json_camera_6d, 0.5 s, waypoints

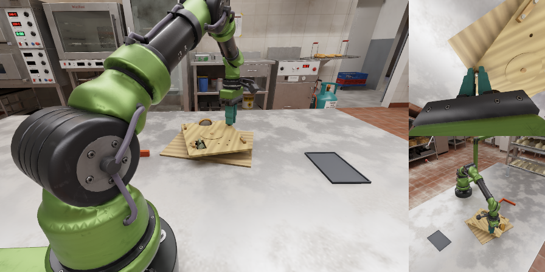R 101 -60 725, 2 90 43, -56 36 -75, 12. Camera 314, -1 -90 -43
{"arm": {"position": [0.101, -0.060, 0.725], "rotation": [0.831, 0.224, -0.509, -0.555, 0.364, -0.748], "gripper": 0.012}}

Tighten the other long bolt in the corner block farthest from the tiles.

{"arm": {"position": [0.101, -0.062, 0.730], "rotation": [0.980, -0.105, 0.170, 0.199, 0.412, -0.889], "gripper": 0.012}}
